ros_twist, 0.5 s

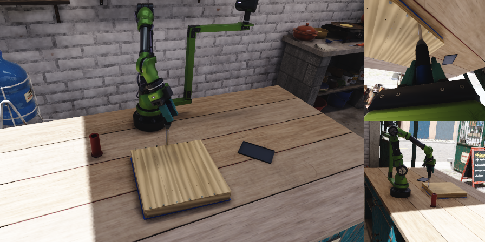R 270 10 199, 36 36 -86, -71 71 0, 36. Camera 1088 -319 751, -76 35 -55, 39 92 5

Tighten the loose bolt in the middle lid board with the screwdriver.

twist: {linear: {x: -0.001, y: -0.001, z: -0.022}, angular: {x: 0.00, y: 0.00, z: 0.00}}
gripper: {position: 0.000}
